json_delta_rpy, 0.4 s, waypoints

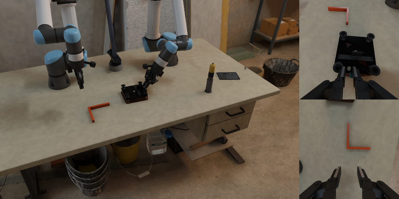R 431 -327 961, 0 0 -100, 100 0 0, 40. L 416 74 850, -2 -58 -82, -100 0 3, 17. Camera 1672 -469 1715, -74 33 -59, 40 91 1

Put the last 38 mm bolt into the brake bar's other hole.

{"right": {"position": {"x": 0.0, "y": -0.1, "z": 0.0}}, "left": {"position": {"x": -0.4, "y": 42.4, "z": 27.7}, "rotation": {"roll": 6.1, "pitch": -1.7, "yaw": -0.5}}}
